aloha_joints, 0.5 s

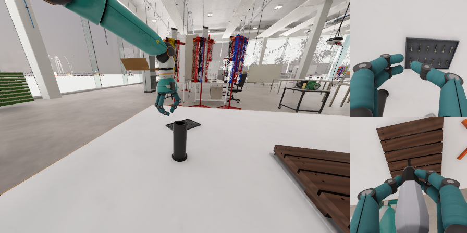R joints 105 84 -60 108 -73 102 -37, 452 -280 287, 0 0 -100, -1 -100 0, 19, tips 0 -18 143, 12 19 145, -12 18 145. L joints 113 50 -110 61 -64 64 -5, 645 226 80, 6 -4 -100, 83 -55 7, 11, tips 0 12 135, 12 -17 139, -12 -16 139. Torso joints 425. Base. Head 20 20. Camera 189 32 239, 88 33 -34, 35 -94 0
[1.980, 0.867, -1.912, 1.073, -1.112, 1.110, -0.086, 0.09, 0.000, 0.012, 0.135, 0.012, -0.017, 0.139, -0.012, -0.016, 0.139, 1.836, 1.459, -1.044, 1.893, -1.268, 1.786, -0.640, 0.15, 0.000, -0.018, 0.143, 0.012, 0.019, 0.145, -0.012, 0.018, 0.145, 0.425, 0.000, 0.000, 0.000, 0.354, 0.348]

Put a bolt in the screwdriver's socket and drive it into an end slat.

[1.982, 0.869, -1.912, 1.076, -1.112, 1.110, -0.085, 0.00, 0.000, 0.009, 0.124, 0.012, -0.009, 0.127, -0.012, -0.009, 0.127, 1.797, 1.566, -1.021, 1.921, -1.249, 1.782, -0.726, 0.03, 0.000, 0.008, 0.130, 0.012, -0.003, 0.136, -0.012, -0.002, 0.137, 0.425, 0.000, 0.000, 0.000, 0.352, 0.348]
